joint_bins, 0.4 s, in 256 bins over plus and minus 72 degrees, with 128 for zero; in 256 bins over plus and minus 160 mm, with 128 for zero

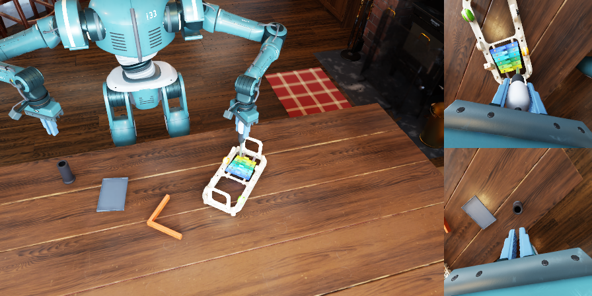R joints 34 78 -32 129 84 -98 79, 330 -331 243, 0 0 -100, -56 -83 0, 8. L joints 68 65 -77 108 79 -86 -30, 423 318 179, 0 0 -100, -95 -31 0, 34. Torso joints 449. Base. Camera 1309 -23 1074, -66 20 -72, 26 96 2

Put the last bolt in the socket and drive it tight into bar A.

128 128 128 128 128 128 128 21 127 128 128 128 128 129 128 0 128 128 128 128
